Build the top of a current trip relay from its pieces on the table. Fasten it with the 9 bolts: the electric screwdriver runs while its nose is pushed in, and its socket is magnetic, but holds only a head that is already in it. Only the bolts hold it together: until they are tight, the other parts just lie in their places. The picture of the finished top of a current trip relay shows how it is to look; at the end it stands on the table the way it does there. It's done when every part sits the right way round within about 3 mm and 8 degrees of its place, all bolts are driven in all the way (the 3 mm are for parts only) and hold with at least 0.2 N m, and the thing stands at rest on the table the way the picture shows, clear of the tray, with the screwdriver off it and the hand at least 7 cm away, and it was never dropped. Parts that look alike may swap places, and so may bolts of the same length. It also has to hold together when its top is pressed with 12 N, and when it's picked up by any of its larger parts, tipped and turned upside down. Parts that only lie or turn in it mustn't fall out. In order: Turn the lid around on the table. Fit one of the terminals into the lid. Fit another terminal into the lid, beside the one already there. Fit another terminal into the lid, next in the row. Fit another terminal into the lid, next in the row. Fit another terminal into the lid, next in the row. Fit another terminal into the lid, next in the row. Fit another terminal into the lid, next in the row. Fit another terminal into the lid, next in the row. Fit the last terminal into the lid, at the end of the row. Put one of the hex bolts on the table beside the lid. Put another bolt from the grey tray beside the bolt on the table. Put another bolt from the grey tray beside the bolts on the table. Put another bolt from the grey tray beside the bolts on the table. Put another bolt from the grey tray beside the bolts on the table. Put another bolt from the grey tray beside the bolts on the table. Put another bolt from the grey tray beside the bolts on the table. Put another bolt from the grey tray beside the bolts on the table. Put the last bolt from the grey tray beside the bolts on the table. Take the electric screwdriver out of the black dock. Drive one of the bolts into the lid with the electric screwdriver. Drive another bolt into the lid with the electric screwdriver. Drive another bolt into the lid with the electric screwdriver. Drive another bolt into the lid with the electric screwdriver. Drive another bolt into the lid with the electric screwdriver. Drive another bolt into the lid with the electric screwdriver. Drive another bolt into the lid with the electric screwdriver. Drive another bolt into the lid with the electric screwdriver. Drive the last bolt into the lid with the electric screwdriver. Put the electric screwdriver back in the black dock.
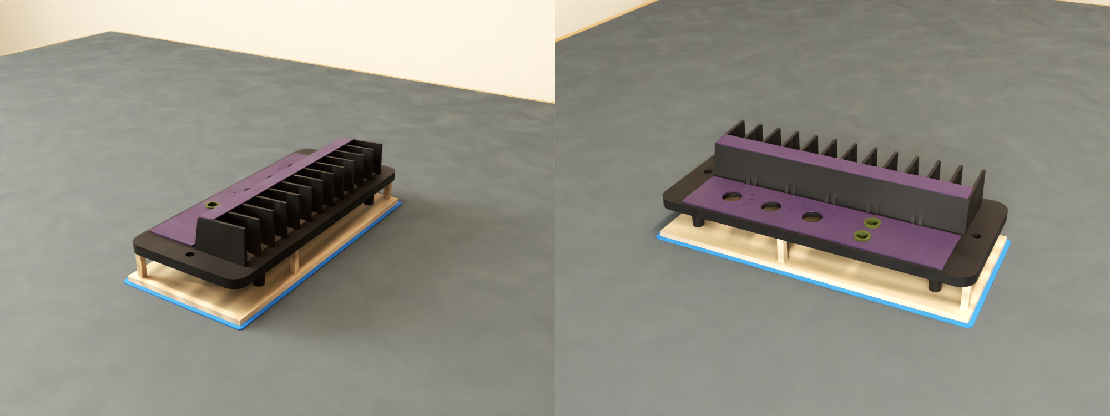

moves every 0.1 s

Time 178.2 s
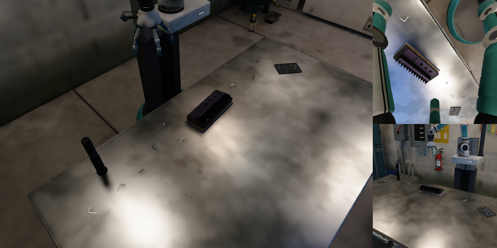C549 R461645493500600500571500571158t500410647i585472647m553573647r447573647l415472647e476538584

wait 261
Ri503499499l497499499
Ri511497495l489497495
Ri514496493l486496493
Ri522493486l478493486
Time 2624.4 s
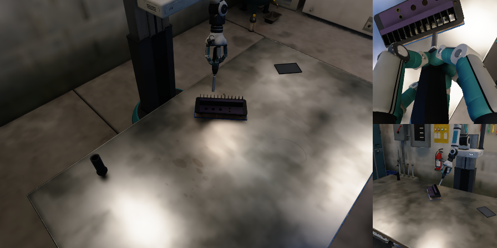C549 R535687513498592461479538590019t500482643i509487641m516501639r507518638l478515639e507535563

Rt501525482i473516474
Rt501525482
Rt501525482
Rt501525482
Rt501525482r495472487
Rt501525482
Rt501525482
R497500498t501525482
R495502494501500499500t501525482
R494503490502500498500t501525482
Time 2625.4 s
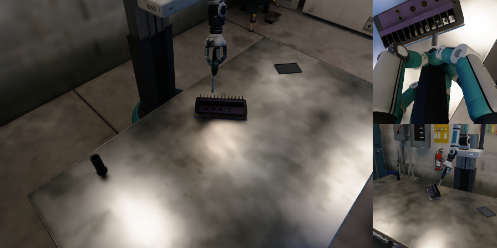C549 R534688512499592462480537591019t500482643i509487641m516501639r507518638l478515639e507535561

R494503488
R495503489
R497503491
R498503495m474489481
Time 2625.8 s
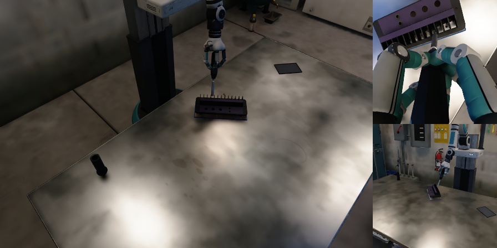C549 R533690507500593463480536591019t500482643i509487641m516501639r507518638l478515639e506537557

R498503498
R498503500
R499502501r495473487
R499501502
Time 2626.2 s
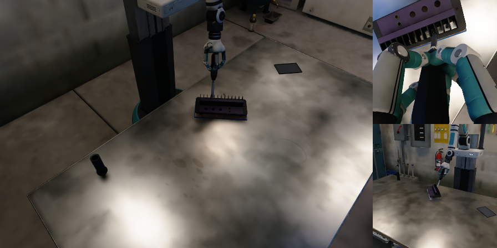C549 R533692507500593463480537591019t500482643i509487641m515501639r507518638l478515639e507539556

R499499503
R498498503501500500500
R498498501502500500500
R497497498504500500500
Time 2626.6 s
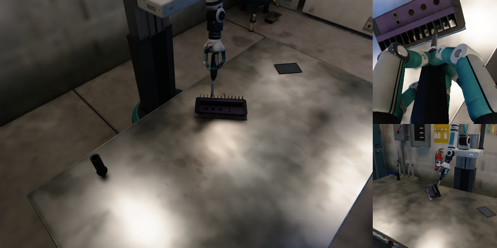C549 R532692507500594465480535592019t500482643i509487641m516501639r507518638l478515639e507538556

R497496494506500500500
R498495490506500499500
R497496489506500499500
R497495490506500499500
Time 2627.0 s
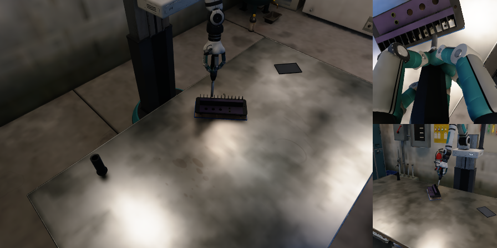C549 R532691504500596473480526594019t500482643i509487641m515501639r507518638l478515639e504538554

R498495489506500499500r495473488l543468473
R499495488507500499500m475489481
R498496487508500499500
R499496487508500499500
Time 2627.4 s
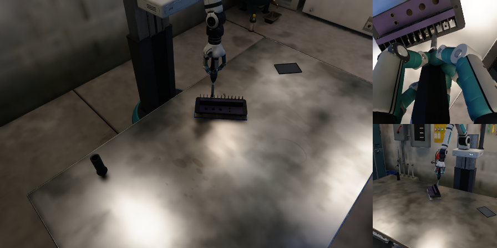C549 R532690499502599484481516597019t500482643i509487641m515501639r507518638l478515639e501539550

R498497486508499499500
R497498486508499499500
R497498485509500499500
R497498484509500499500
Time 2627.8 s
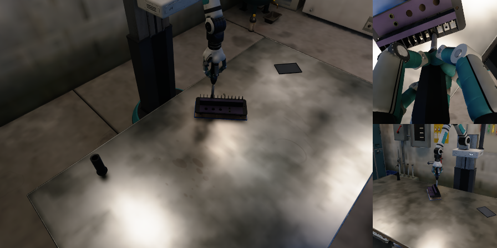C549 R531690493503600497480504598019t500481643i509487641m515501639r507518638l478515639e500542545

R497498486508500499500
R498498490505500499500t500526481
R498498495503500499500
R498498499501500500500i472515474r494474488
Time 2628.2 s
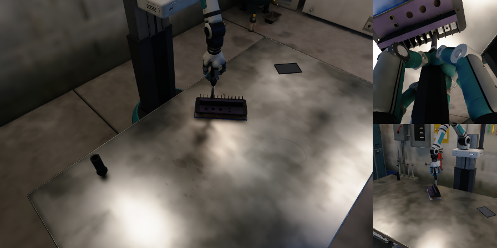C549 R531690489504600504480497598019t500482643i509487641m515501639r507518638l478515639e499546541

R498499503
R499499504
hold
Rl542467473
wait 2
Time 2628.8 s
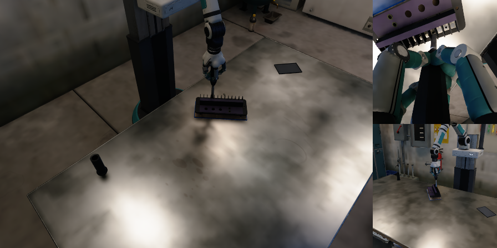C549 R531690490504600504480497598019t500481643i509487641m515501639r507518638l478515639e499546541

hold
Ri472515473
hold
R499501500
R500504500m476489481
R500505501r494474489
R499505501
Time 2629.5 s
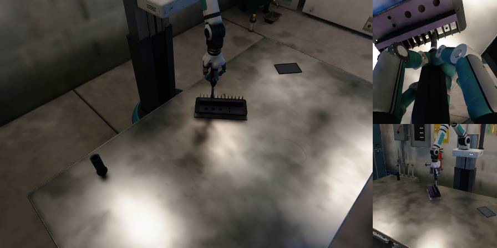C549 R531692490503600504480497598019t500481643i509487641m515501639r507518638l478515639e499547540

R498505501
R498506502r494475489
Rm476490482l542466474
Rl541466475
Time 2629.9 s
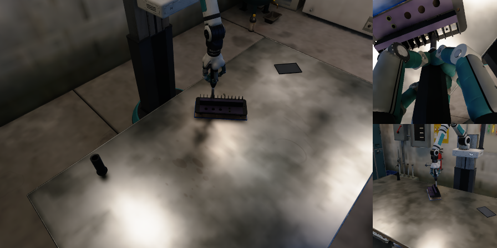C549 R531693489504600503480497598019t500482643i509487641m515501639r508518638l478515638e500547539

R498504503
hold
R498505503i474515475
Ri472515473
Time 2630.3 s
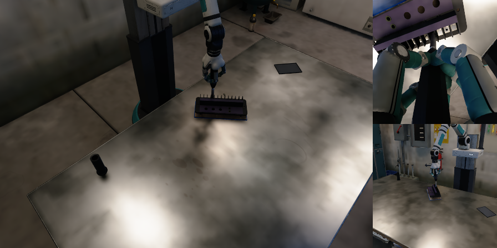C549 R531693490504600503480498598019t500482643i509487641m515500639r508517638l478516639e500548539

R499503502l541465475
R498504503i474515475m476492484r492476491l540464476
Ri473515474l541464475
R498505503
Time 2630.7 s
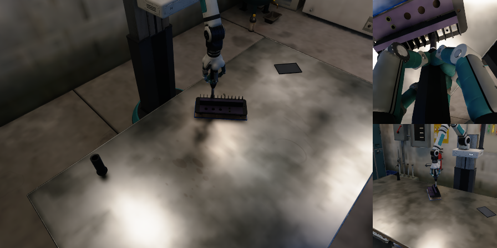C549 R531694490504600503480498598019t500481643i509487641m515500638r508517638l479516638e500548539

Ri472515473
R499505503
R499506502i473515474
hold
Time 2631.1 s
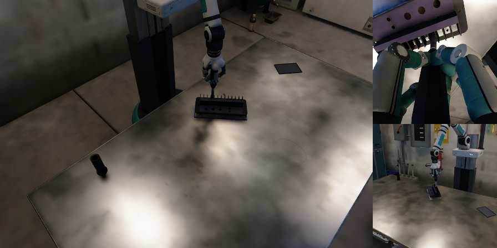C549 R531694489504600503480498598019t500481643i509487641m515500638r508517638l479516638e500548539

R498506503l540464476
hold
hold
hold
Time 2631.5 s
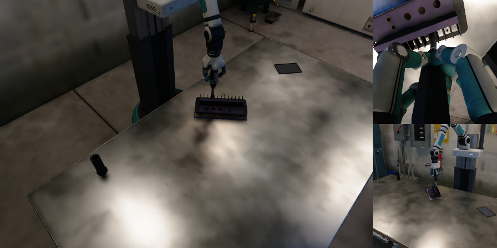C549 R531694489504600503480498598019t500481643i509487641m515500638r508517638l479516638e500548539

hold
R498507503m477492485r492476491
Rt500527480i472515473
R498506504t500524484i475518476m475487480r500471481l537482479
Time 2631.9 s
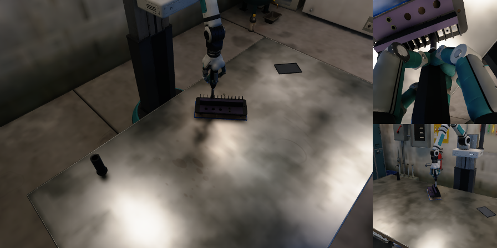C549 R531694489504600503480498598019t500481643i509487641m515500638r508517638l479516638e500548539

Rm475487479
Rr500472481
Rt500525483r499473482
hold
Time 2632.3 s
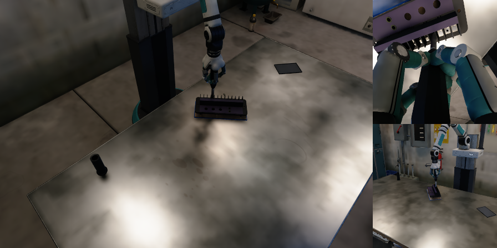C549 R531694489504600503480498598019t500481643i509487641m515499638r509516637l479516638e500548539

R498507503r499473483
Rl537481479
hold
Rr498473483
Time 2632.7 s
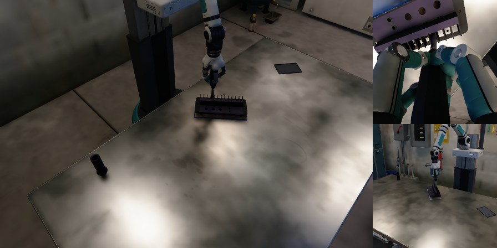C549 R531694489504600502480498598019t500481643i509487641m515499638r509516637l479516638e500548539

hold
hold
Ri475518475r498473484
hold
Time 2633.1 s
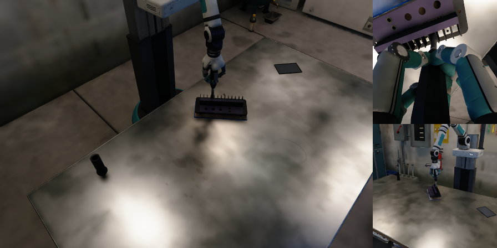C549 R531694489504600502480498598019t500481643i509487641m515499638r509516637l479516638e500548539

R499506504t500515492i484509488m486492490r502485491l524492489
R501501505500500502500t500501499i498501499m498499499r500498499l503499499
R503497506499500503500t500499500i500500501m500501500r499500500l499500500
R504493505499500503500i500501500m500501500r498500500
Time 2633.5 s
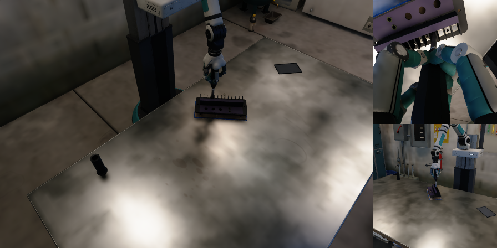C549 R532694490503600501480499598022t500480644i510485641m517499638r510517637l479516639e501547540

R503493504499500502500r499499500
Ri499501499r499499500
Rt500499499i502500499m501503500r497502500l499499499
Rt500492500i511500501m506514503r487508504l492494502
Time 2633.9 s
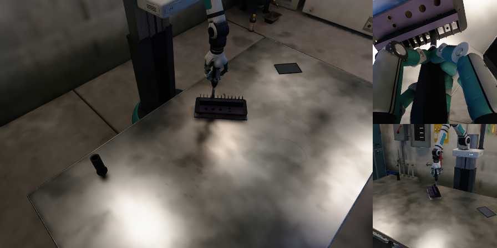C549 R533692491500600500480500598024t500478644i512485642m517500639r509518637l476515640e501546541

Rt500485501i516501503m507526506r475513507l489481505
Rt500485502i517503504m505522506r474515508l487479506
Rt500493502i513503504m500516505r483507506l495483505
Rt500500501i508502502r491500503l499490503
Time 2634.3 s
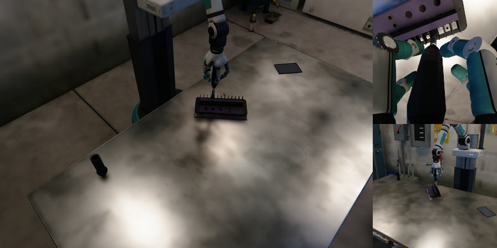C549 R533692491500600500481500598054t500463646i529488645m523524645r484531645l465495645e501546541

Rm498504502
R499499501l502497500
Rr499499500l501498500
Rm500501500
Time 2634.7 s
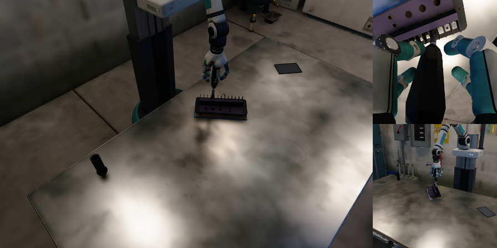C549 R533692491500600500481500598053t500465646i532489646m521528647r480528646l467490646e501546542

hold
Ri499501500m498499500r501499500l501500500
R500499500t500504500i496502500m496496500r503496500l505501500
Rt500508500i492503500m494493500r505493500l508503500
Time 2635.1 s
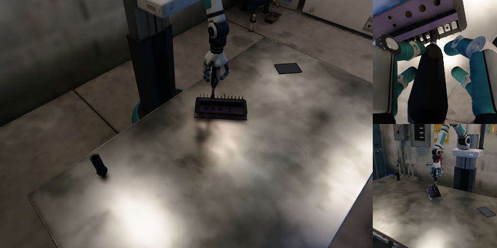C549 R533692491500600500481500598052t500466646i532489646m519527647r480527647l468489646e501546542

R500499500t500511500i490504500m494491500r506491500l510503500
R499499500t500511500i489504500m493490500r507490500l511504500
R499498500t500507501i495502500m499498500r503495500l506502500
R499497500t500507497i488504494m493489494r507490494l512504494
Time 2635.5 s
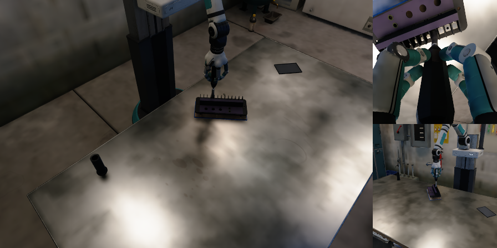C549 R533691491500600500481500598031t500477647i523493647m514519648r486519648l477492647e501546542

R500496501t500516489i474508482m484478482r516478482l526509482
R499494501t500526480i462512468m476467468r524468468l538512468
R499492501t500527480i462513468m476468468r524468468l538512468
R499491500
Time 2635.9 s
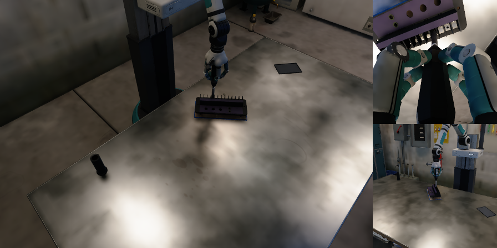C549 R533690491500600500481500598026t500479644i521493645m513516645r487517645l479494645e501545542

Rt500526482m475469469
Ri462512468l538510469
hold
hold
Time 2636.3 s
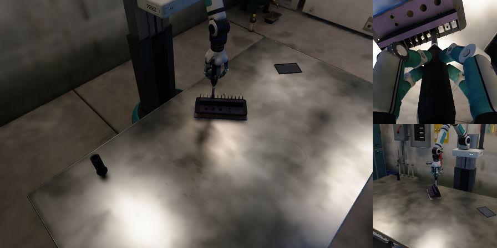C549 R533689491500600500481500598026t500479644i521494645m513516645r487517645l479494645e501545543

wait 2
Ri462511468
Rr524469469l538510469
Rm475470469
hold
Rl538509469
hold
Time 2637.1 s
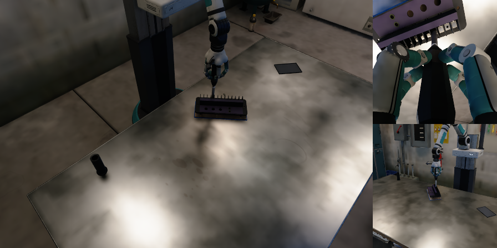C549 R533689491500600500481500598026t500479644i521494645m513517645r487517645l479494645e501545543

hold
Rm475470469
hold
R499497502
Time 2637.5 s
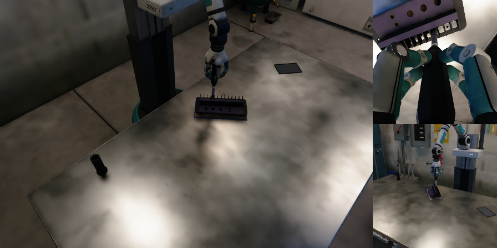C549 R533689491500600500481500598026t500479644i521494645m512517645r487517645l479493645e501545543

R499496503
R501494508498498501500r525470469
R503494516496495503500
R506495524493492505500i462510468
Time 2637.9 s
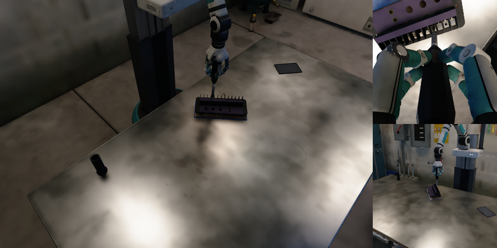C549 R534687495497600496476503597026t500479644i521494645m512517645r487517645l479493645e501542546

R508499528489490507500
R510503531488488508500
R511504531488487509500
R512505532487487509500r526470469
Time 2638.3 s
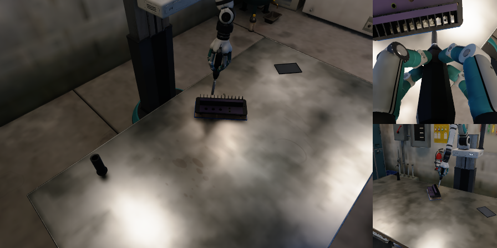C549 R537689506489597480460514591026t500479644i521494645m512517645r487517645l479493645e508540555

R515509534487486508500
R517513536487486508500
R519516538486486509500m475470470
R520520545484484510500
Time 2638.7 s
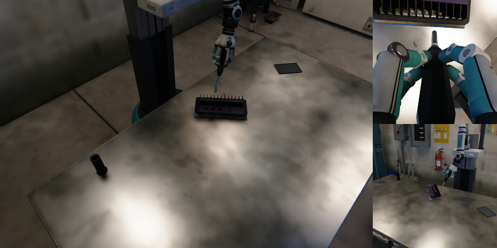C549 R546695522483588455438526574026t500479644i521494645m512517645r487517645l479493645e521544566

R521524550481481512500i461510468
R520529552480480513500
R518532551480479513500
R512532545482480512500
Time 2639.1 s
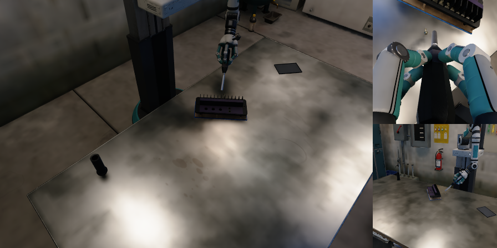C549 R554708544487567427414530542026t500480644i520493645m512517645r487517645l479493645e543562587

R507529537484483510500
R503522525488488507500
R501514516492492505500
R500506507496496503500r527471469
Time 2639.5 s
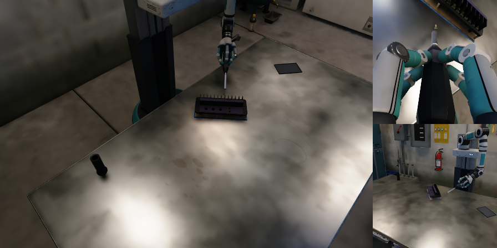C549 R556716553494553416407527524026t500480644i520493645m512517645r487517645l479493645e552581605

hold
Rl539509469
R498498500
hold
hold
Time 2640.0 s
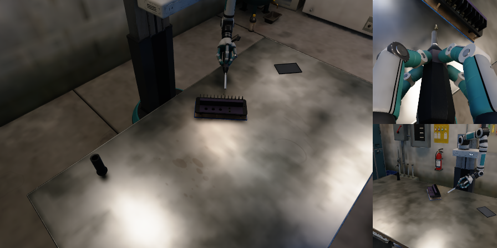C549 R556716553494553415406526523026t500480644i521493645m512517645r487517645l479493645e552582606

hold
hold
hold
hold
hold
hold
Rr528471469
hold
hold
Rm475471470l539508469
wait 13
Rr528472469
Rm474471471
hold
hold
Ri461510467r528472468
hold
hold
hold
hold
Rr529472468
hold
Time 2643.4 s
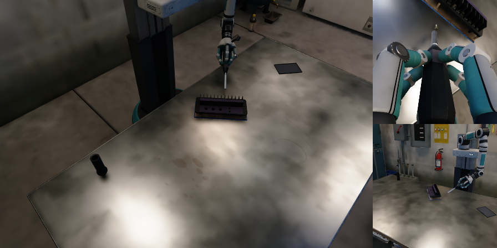C549 R556716553494553415406526523026t500480644i521493645m512517645r487517645l479493645e552582606

hold
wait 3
R497498499
R495498496
R493498492
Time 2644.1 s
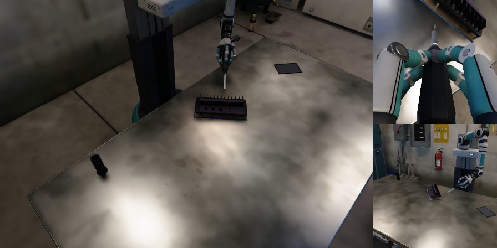C549 R555716552494553415406526523026t500480644i521493645m512517645r487517645l479493645e552582605

R492498490l539507469
R491498488
R491499488
R491500488
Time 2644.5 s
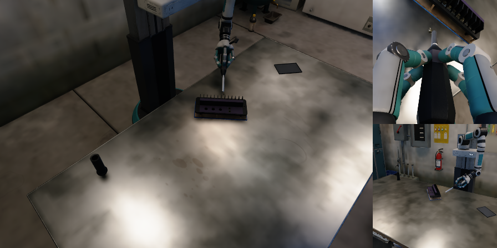C549 R552716547494553415406526523026t500480644i521493645m512517645r487517645l479493645e552581600

R491500489
R493501493
R496503497
R499504499
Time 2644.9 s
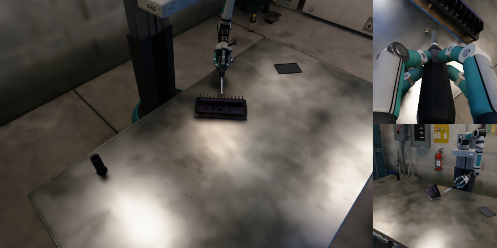C549 R550717544494553415406526523026t500480644i521493645m512517645r487517645l479493645e553583597

R499503500
R500502500
R501501500
R502500500
